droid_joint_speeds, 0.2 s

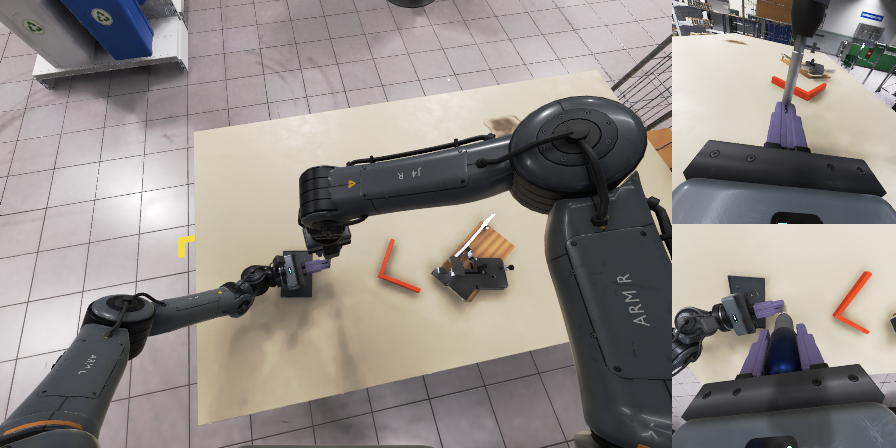R joints 97 2 -118 97 -61 3 -12, 408 20 218, 1 1 -100, 26 -96 0, 35. L joints 38 28 -115 60 42 38 -118, 405 31 56, 26 -96 -11, -97 -26 0, 2. Torso joints 533. Base. Head 0 69. Camera 216 0 880, 36 0 -93, 0 -100 0

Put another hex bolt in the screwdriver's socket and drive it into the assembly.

[0.00, -0.01, 0.01, -0.01, -0.01, 0.01, 0.00, 1.00, 0.02, 0.00, -0.02, 0.01, -0.02, -0.03, -0.01, 0.84, 0.000, 0.000, 0.000, 0.00, 0.00, 0.00]
